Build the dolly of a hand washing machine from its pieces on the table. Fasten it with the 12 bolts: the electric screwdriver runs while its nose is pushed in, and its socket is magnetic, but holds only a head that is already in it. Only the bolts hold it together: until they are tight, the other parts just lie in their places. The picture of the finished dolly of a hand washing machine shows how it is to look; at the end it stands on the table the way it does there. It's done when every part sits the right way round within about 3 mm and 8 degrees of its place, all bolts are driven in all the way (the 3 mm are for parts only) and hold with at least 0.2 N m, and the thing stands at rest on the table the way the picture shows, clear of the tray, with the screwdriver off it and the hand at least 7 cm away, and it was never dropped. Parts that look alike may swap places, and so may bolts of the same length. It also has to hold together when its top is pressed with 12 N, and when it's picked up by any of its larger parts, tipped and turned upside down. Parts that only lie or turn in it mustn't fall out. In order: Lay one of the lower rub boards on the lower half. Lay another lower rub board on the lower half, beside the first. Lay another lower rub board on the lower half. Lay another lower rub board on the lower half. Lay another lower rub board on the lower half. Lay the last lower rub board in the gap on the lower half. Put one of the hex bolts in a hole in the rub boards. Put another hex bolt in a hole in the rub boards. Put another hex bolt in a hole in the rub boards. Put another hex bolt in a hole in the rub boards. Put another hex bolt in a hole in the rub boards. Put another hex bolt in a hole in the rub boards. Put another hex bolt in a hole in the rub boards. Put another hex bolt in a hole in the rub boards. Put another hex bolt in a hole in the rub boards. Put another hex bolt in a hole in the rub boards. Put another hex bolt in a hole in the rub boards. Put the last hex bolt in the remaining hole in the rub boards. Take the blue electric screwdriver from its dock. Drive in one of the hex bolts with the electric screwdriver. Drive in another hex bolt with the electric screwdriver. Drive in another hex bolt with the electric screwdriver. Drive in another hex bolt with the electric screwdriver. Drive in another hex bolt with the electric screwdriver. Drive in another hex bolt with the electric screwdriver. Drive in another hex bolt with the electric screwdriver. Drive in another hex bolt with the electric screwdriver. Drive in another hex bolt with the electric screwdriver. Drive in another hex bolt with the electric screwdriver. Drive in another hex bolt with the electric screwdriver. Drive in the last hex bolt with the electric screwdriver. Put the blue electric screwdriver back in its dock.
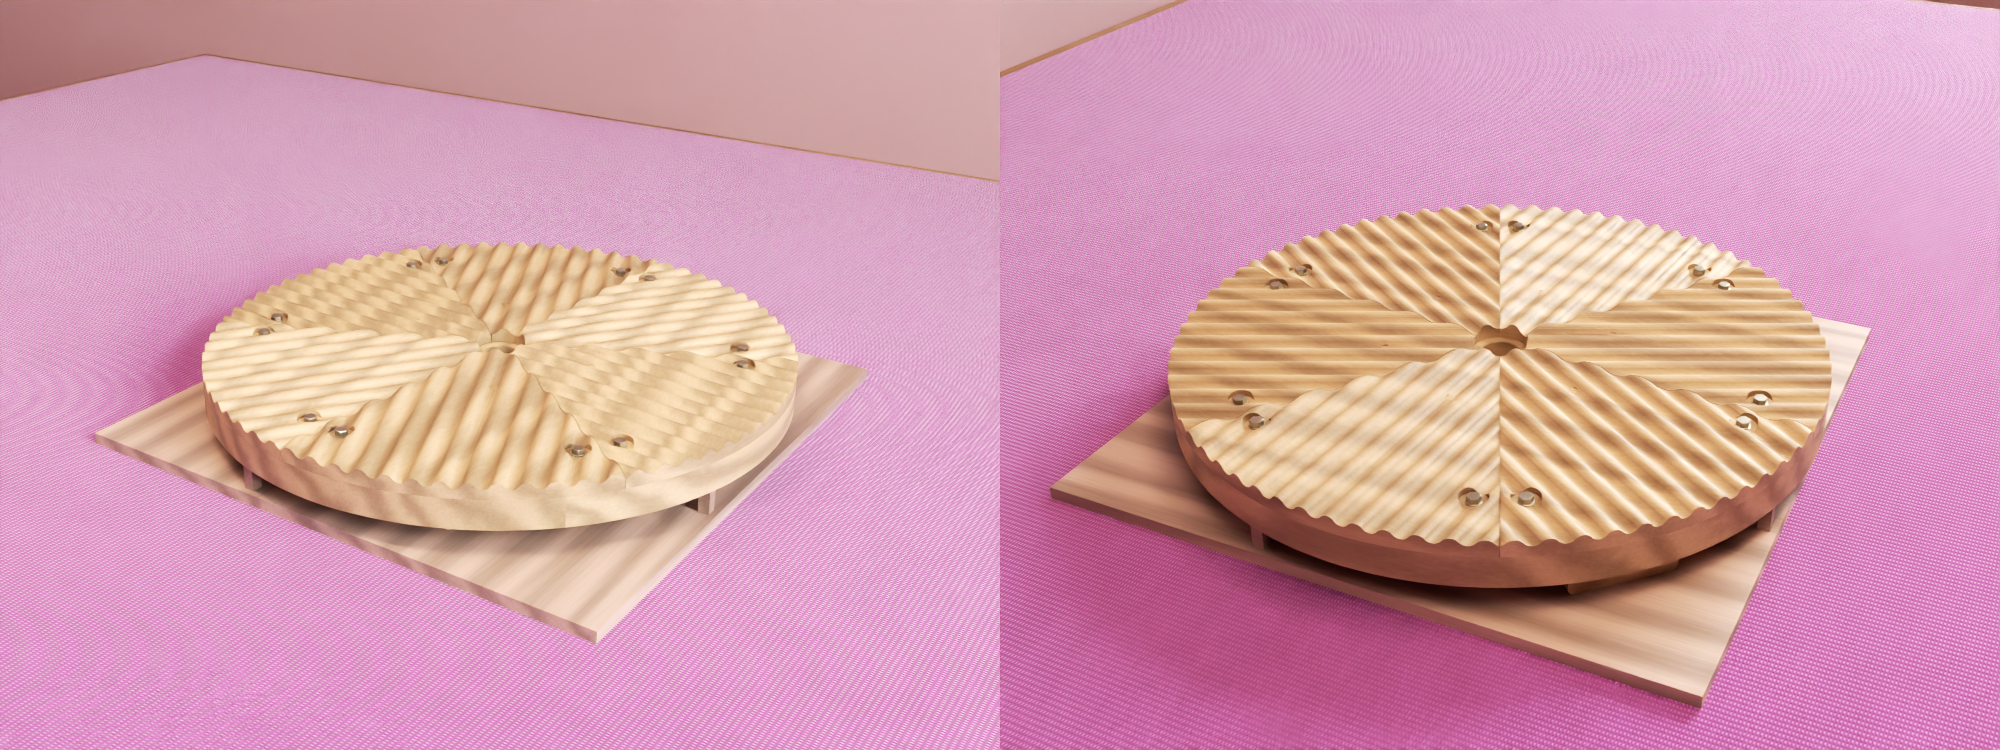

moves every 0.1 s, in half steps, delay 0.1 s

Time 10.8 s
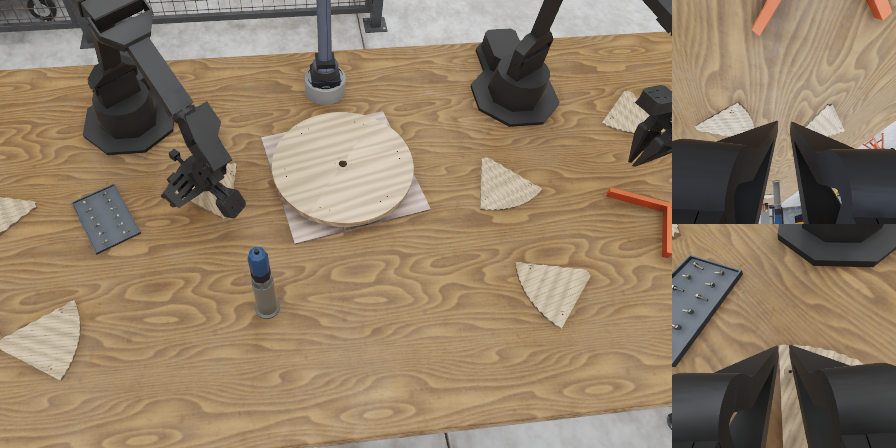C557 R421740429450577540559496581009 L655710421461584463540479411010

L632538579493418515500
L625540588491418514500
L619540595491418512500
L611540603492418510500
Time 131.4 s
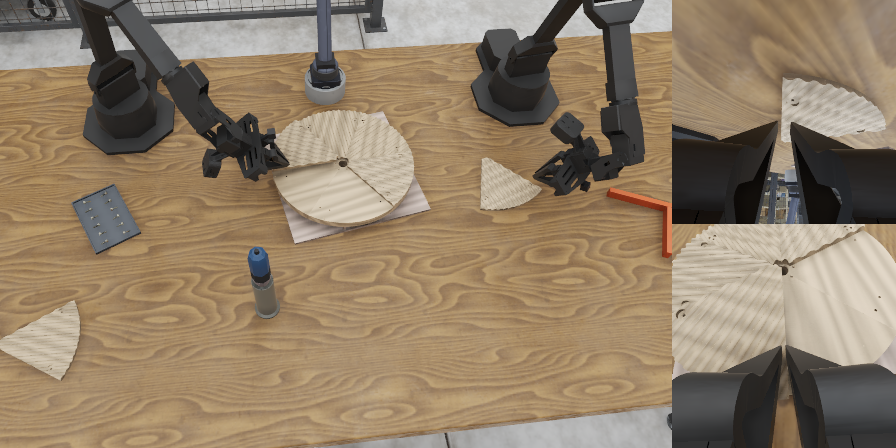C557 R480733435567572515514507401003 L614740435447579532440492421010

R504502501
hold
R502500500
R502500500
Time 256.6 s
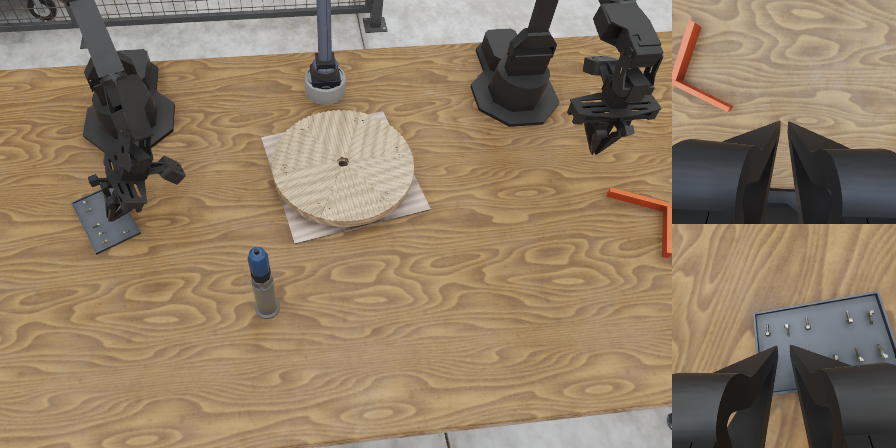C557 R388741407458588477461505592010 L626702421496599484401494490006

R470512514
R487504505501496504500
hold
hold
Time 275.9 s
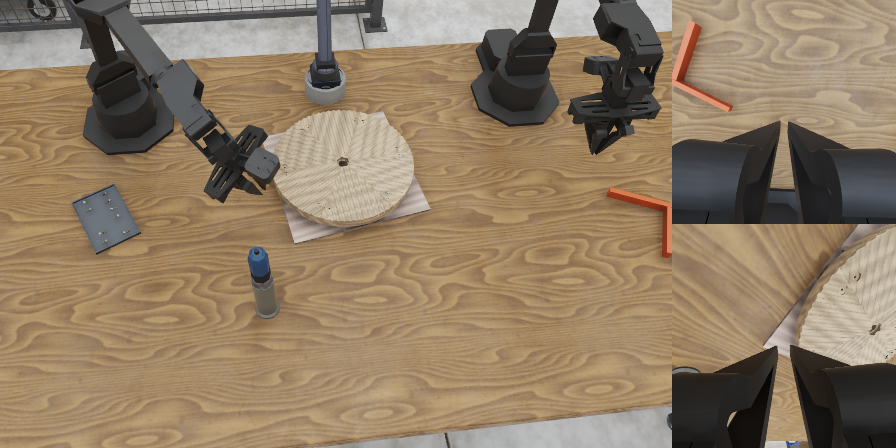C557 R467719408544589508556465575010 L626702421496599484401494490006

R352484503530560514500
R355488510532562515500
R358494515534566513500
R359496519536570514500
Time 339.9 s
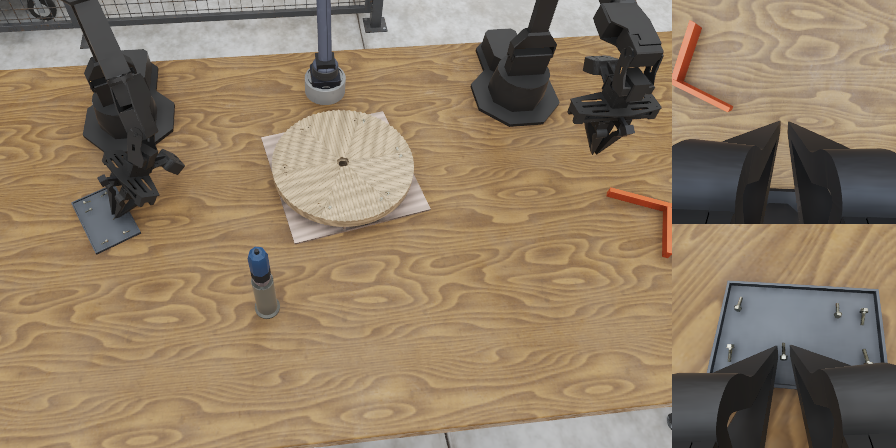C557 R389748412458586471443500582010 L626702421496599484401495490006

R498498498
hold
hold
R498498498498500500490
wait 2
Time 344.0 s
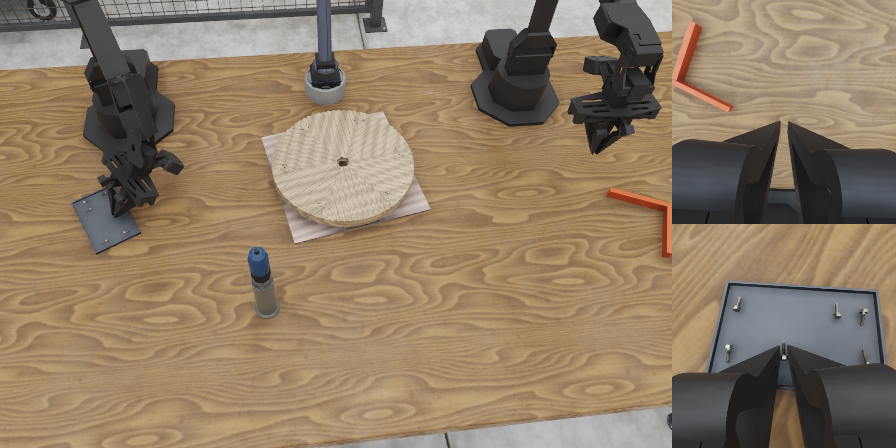C557 R389748413458586472443499582006 L626702421496599484401495490006

R576434481492504478500
R605432486492506470500
R629436491493508464500
R644446498496508460500
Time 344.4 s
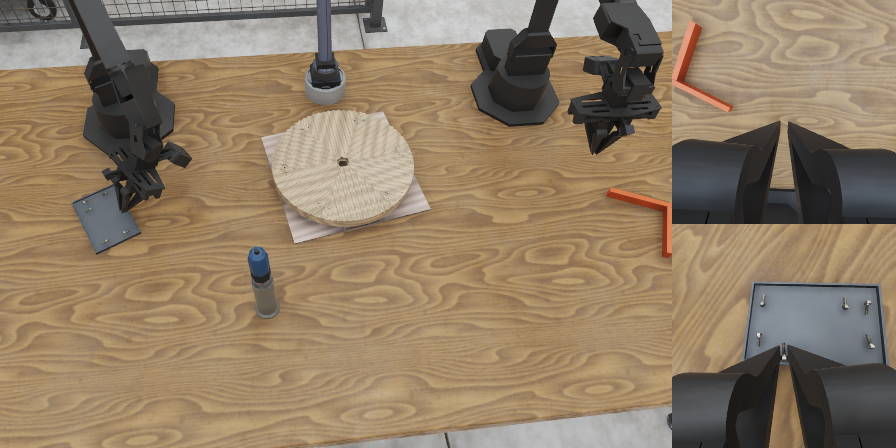C557 R400740411467590471445507584006 L626702421496599484401495490006

R649454503500510461500
R649460509502510460500
R650466515504510462500
R649468521506510462500
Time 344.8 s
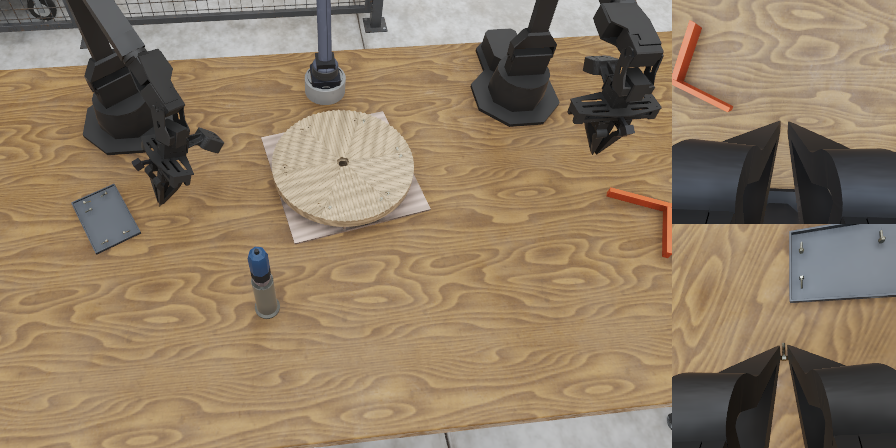C557 R420734412482595473451516586006 L626702421496599484401495490006

R650468528506508462500
R650470536508508463500
R649472542510508461500
R647472548512506462500
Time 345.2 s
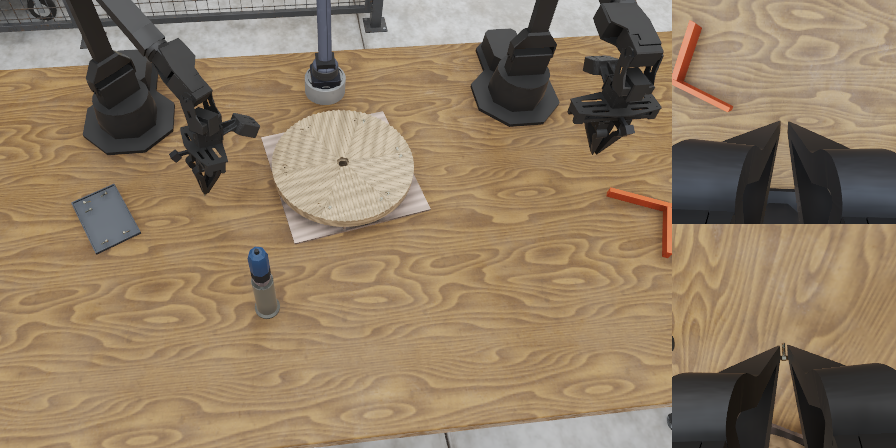C557 R442731417500597477459521589006 L626702421496599484401495490006

R644474553512506464500
R643474559513506466500
R642474565515508466500
R638474570517506467500
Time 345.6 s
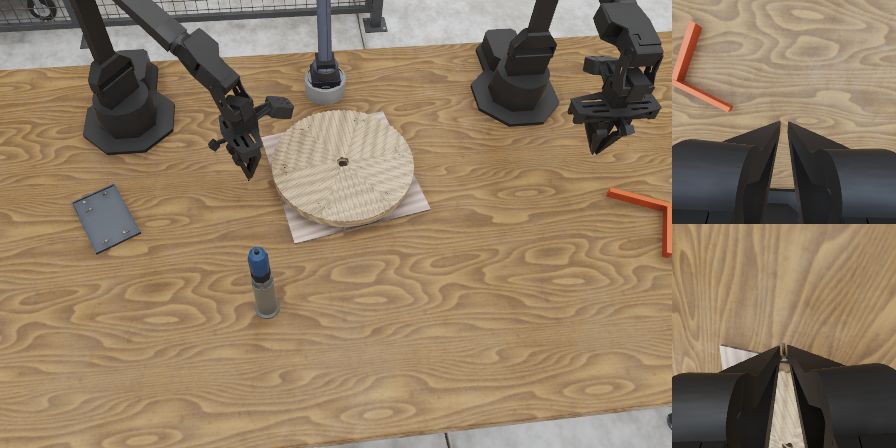C557 R464728426517597484467520592006 L626702421496599484401495490006

R634476573519506467500
R628478580519506467500
R623482587521506470500
R619482597523506470500
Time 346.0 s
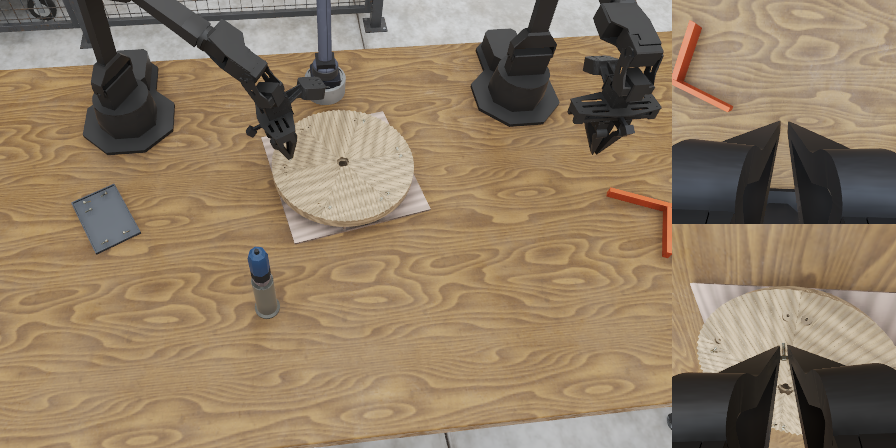C557 R484726438531595494473515595006 L626702421496599484401495490006

R615484602524506472500
R613484604526506473500
R609490603526504475500
R601496601525504477500
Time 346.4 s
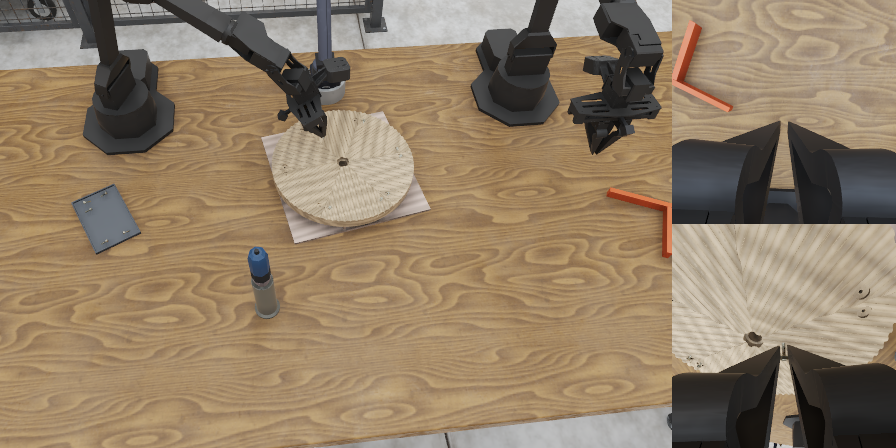C557 R503726456544589507478504597006 L626702421496599484401495490006

R587500592523504478500
R568500574518504483500
R549496549511502486500
R531490525
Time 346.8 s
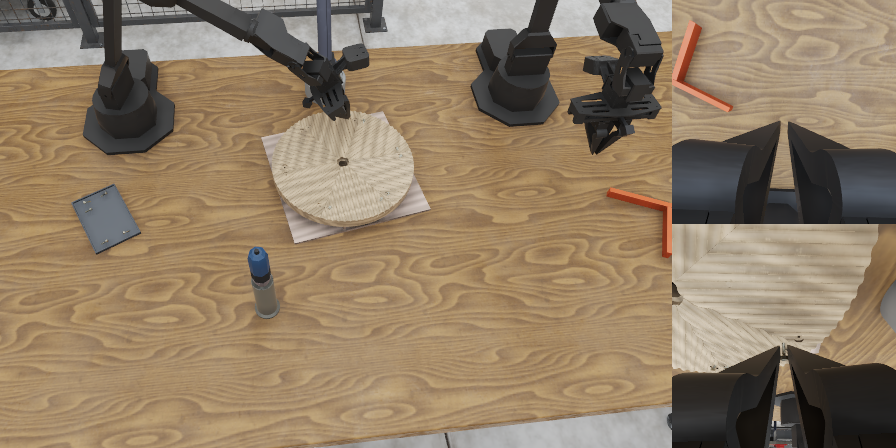C557 R514729470552584517479494598006 L626702421496599484401495490006

R521486508504502493500
hold
hold
R511482498
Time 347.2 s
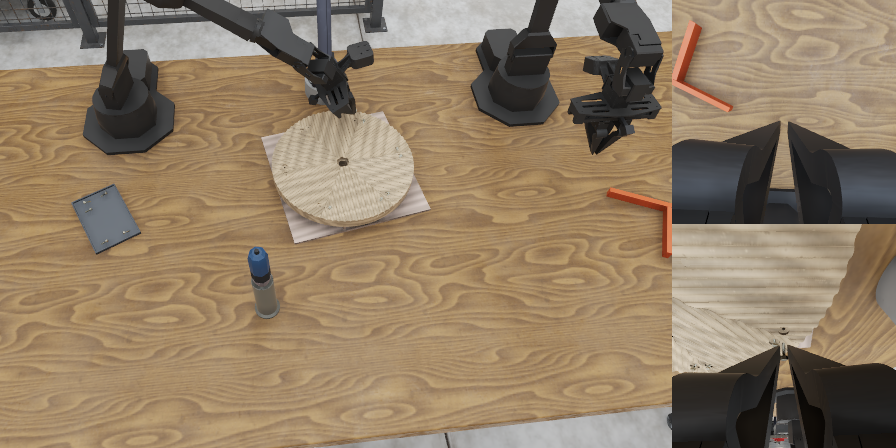C557 R516730472553583518479492597006 L626702421496599484401495490006

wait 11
R509484498
R506492499
R504502499500500498500
R502510498500502498500
R502516500
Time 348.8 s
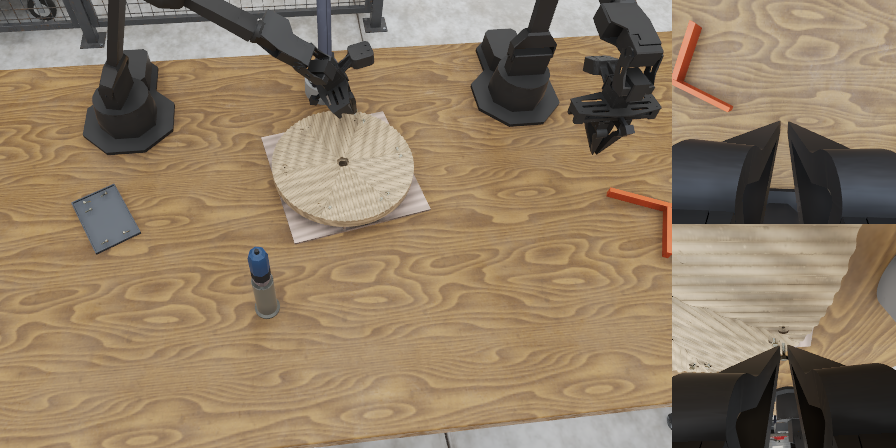C557 R516730473553583518479492597006 L626702421496599484401495490006

R502514498
R504510501
R504506501
R504502501
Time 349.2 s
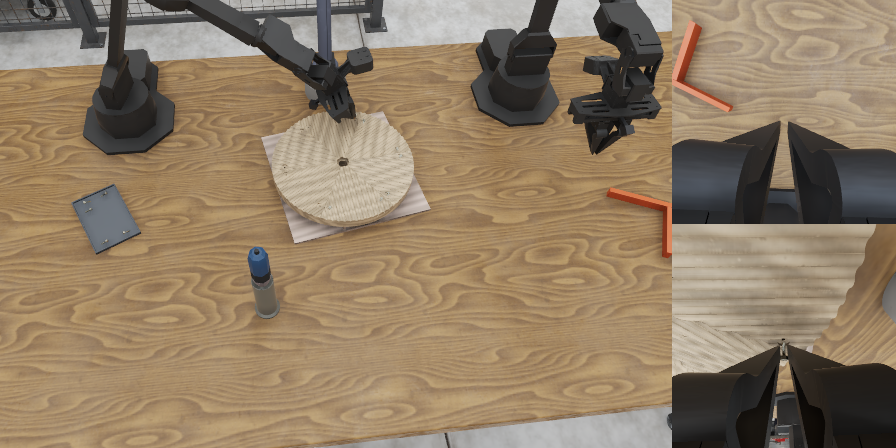C557 R516734472553583518480491598006 L626702421496599484401495490006

R504500501
R504498501500502498500
R508494502
R510490502
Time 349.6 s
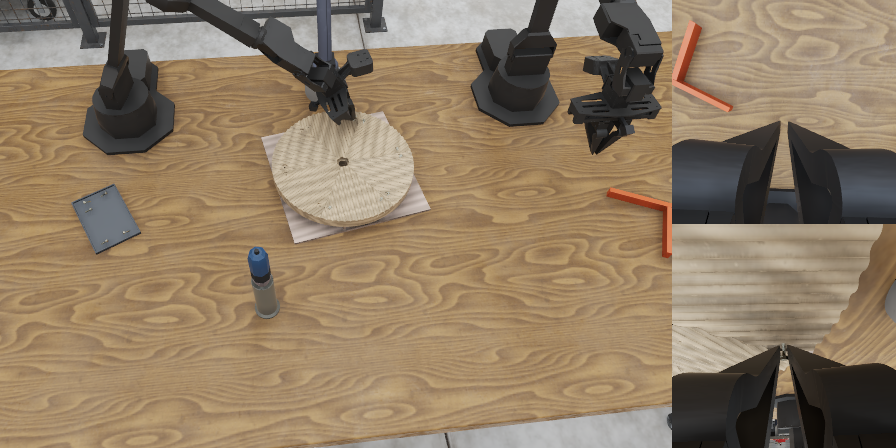C557 R516735472553583518481491598006 L626702421496599484401495490006

R512490502503500497500
hold
R512490502503500497500
hold
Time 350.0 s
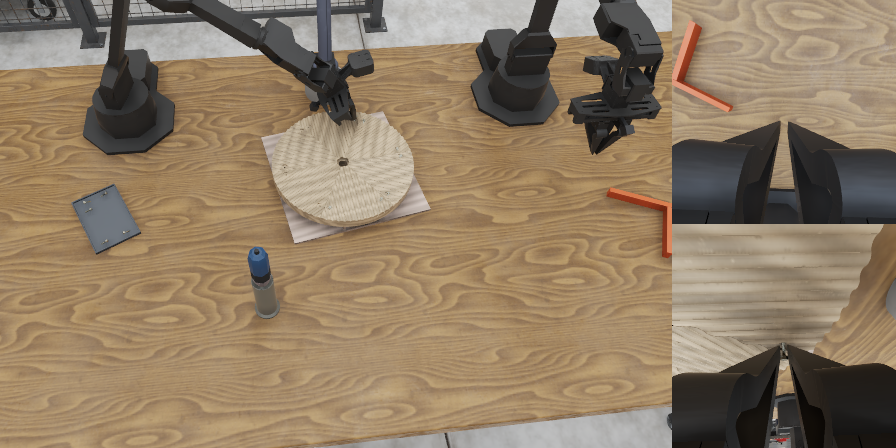C557 R517735473553583519481490598006 L626702421496599484401495490006

R506494501500500498500
R502496500
R502496500
hold
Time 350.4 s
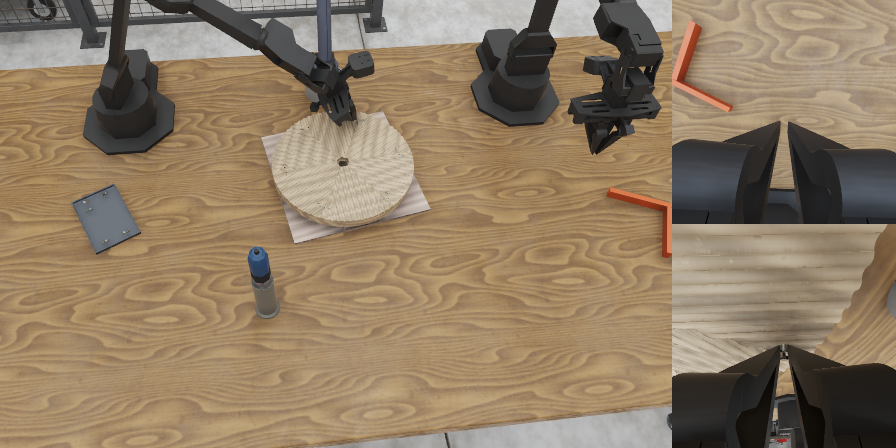C557 R517735473553582519481490598006 L626702421496599484401495490006

R500496500498500500500
hold
hold
hold
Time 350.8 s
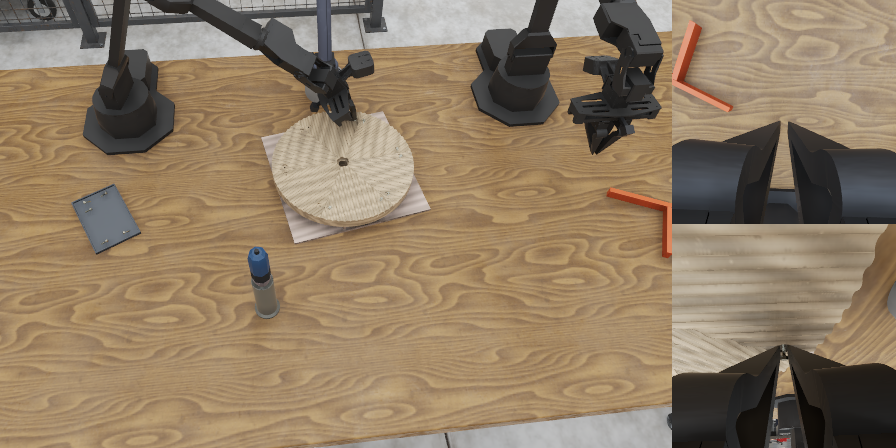C557 R517735473553583519481490598006 L626702421496599484401495490006

hold
hold
hold
hold
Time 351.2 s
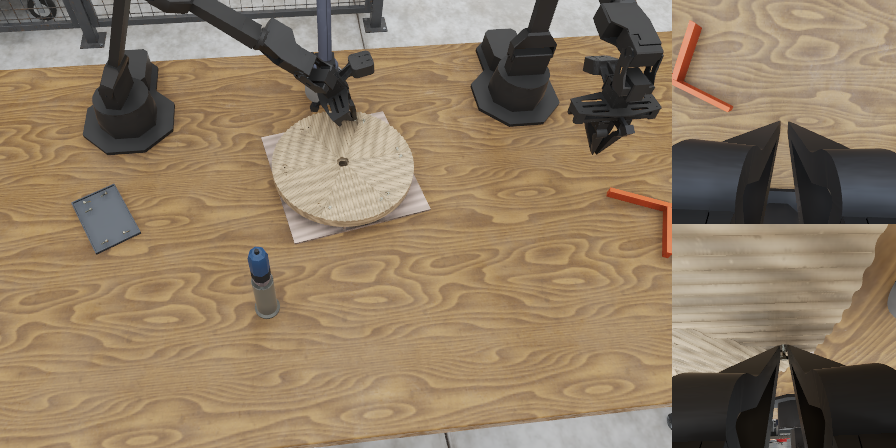C557 R517735473553583519481490598006 L626702421496599484401495490006

hold
hold
hold
hold
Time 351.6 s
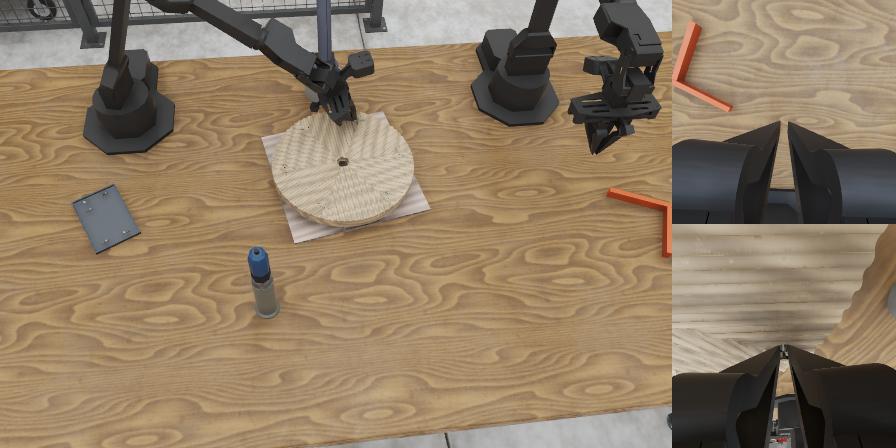C557 R517735473553583519481490598006 L626702421496599484401495490006

hold
hold
hold
hold
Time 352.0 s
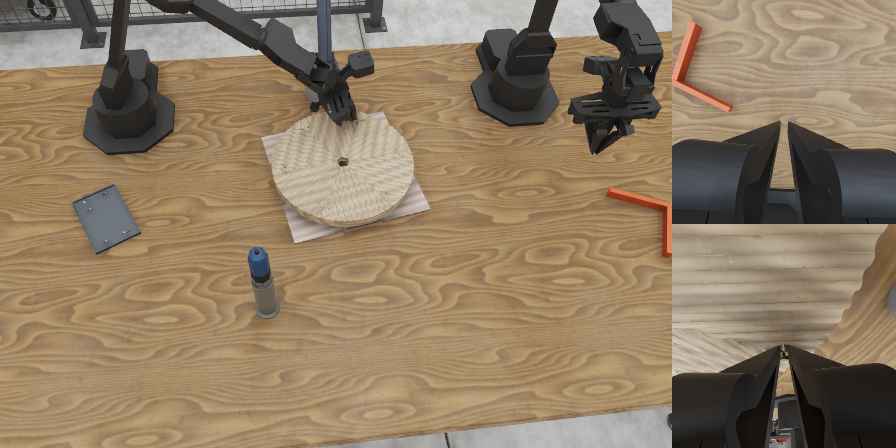C557 R517735473553583519481490598006 L626702421496599484401495490006

hold
hold
hold
hold
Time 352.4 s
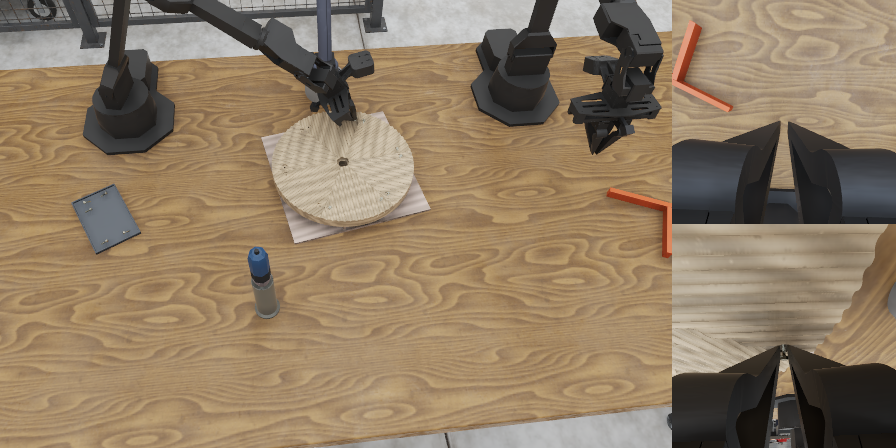C557 R517735473553583519481490598006 L626702421496599484401495490006

hold
hold
hold
hold
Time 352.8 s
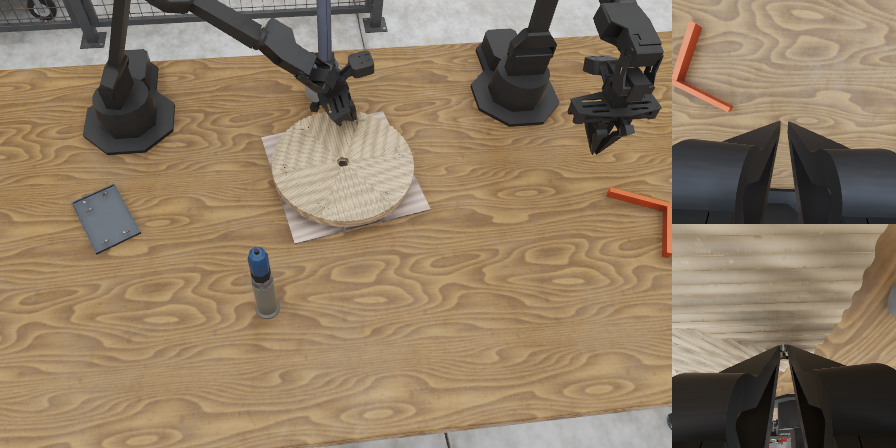C557 R517735473553583518481490598006 L626702421496599484401495490006

hold
hold
hold
hold
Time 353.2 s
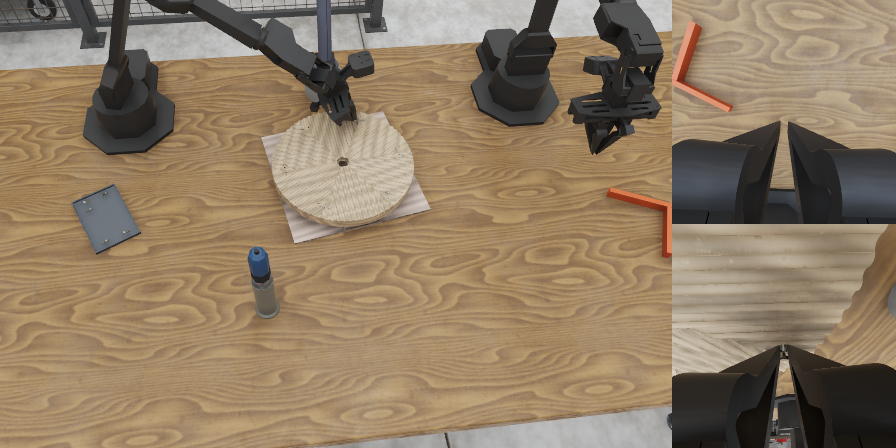C557 R517735473553583518481490598006 L626702421496599484401495490006

hold
hold
hold
hold
hold
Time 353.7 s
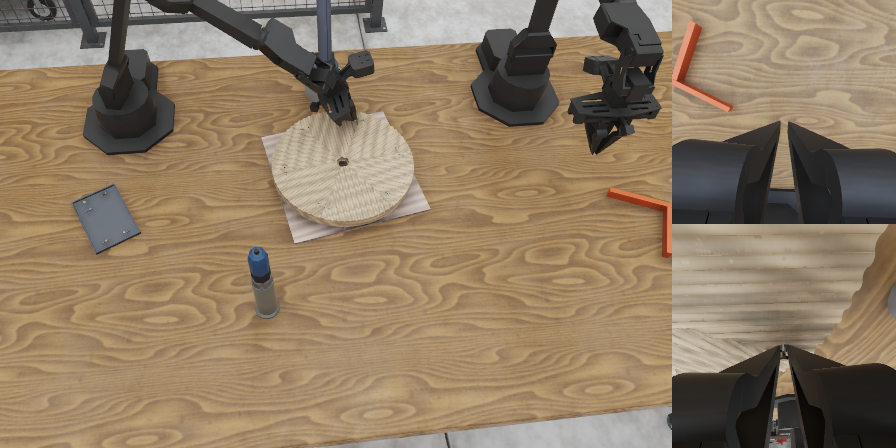C557 R517735473553583518481490598006 L626702421496599484401495490006

hold
hold
R500496500500500498515
R500496500500500498504
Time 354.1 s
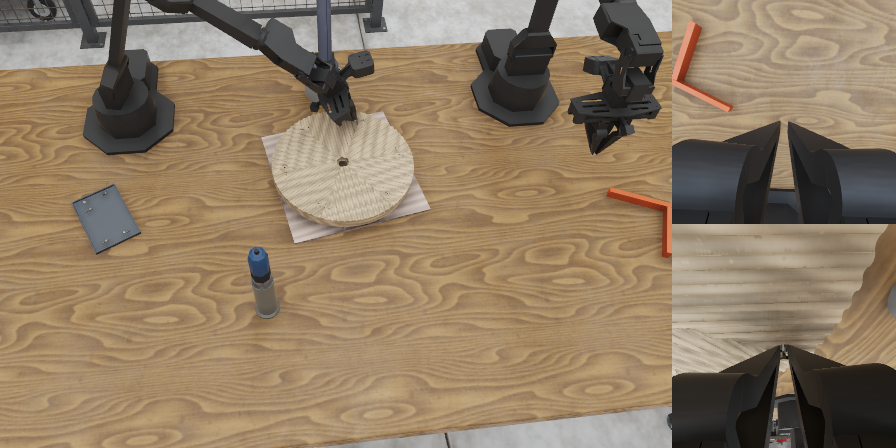C557 R517735473553583518481490598006 L626702421496599484401495490006

R500496500
hold
hold
R500480498
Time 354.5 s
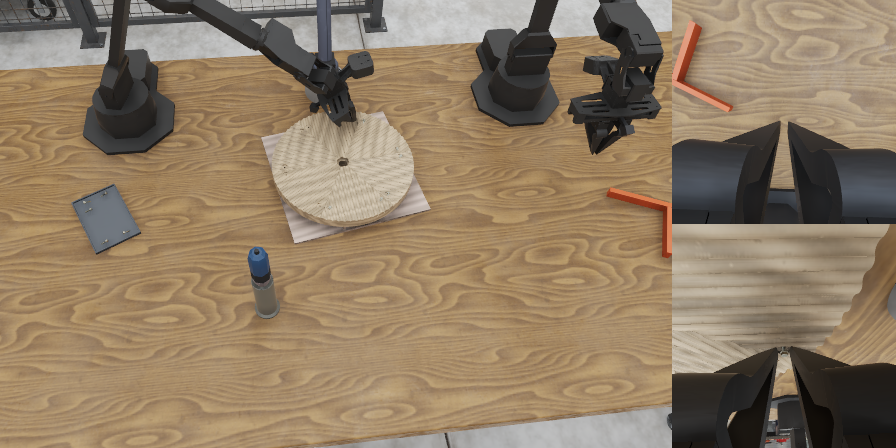C557 R517736473553583519481490598010 L626702421496599484401495490006

R501464496499500496500
R502444492497500493500
R501426486
R487416467491500492500
